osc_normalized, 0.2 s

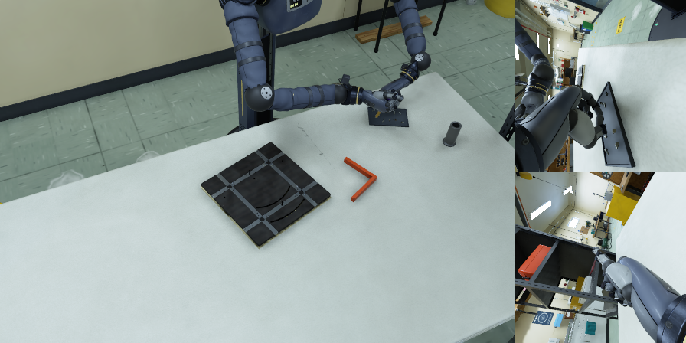R 550 92 233, 32 90 30, 94 -26 -22, 0, tips 66 95 80, 22 35 67, 5 30 60, -11 27 55, -28 41 72. L 464 169 20, 44 -42 -79, 58 81 -11, 0, tips 17 -40 106, 19 -53 108, 7 -44 69, -10 -41 61, -21 -40 56. Base. Camera 1246 -1119 1369, -49 41 -77, 64 77 0

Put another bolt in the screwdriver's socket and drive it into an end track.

[-0.102, -0.253, 0.060, -0.119, -0.138, -0.016, 1.00, 0.000, 0.000, 0.000, 0.000, 0.000, 0.000, 0.000, 0.000, 0.000, 0.000, 0.000, 0.000, 0.000, 0.000, 0.000, -0.002, -0.022, 0.012, 0.052, 0.221, 0.039, 1.00, 0.000, 0.000, 0.000, 0.000, 0.000, 0.000, 0.000, 0.000, 0.000, 0.000, 0.000, 0.000, 0.000, 0.000, 0.000, 0.000, 0.000, 0.000]
